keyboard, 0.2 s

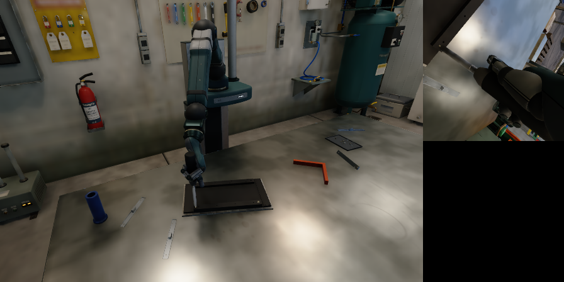R -124 433 563, -68 49 -54, 73 37 -58, 0, tips 67 96 77, 21 34 74, 5 34 71. Base. Camera 600, -2 47 88, 100 5 0

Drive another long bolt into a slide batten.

> f1 s1 index 0 0 -1
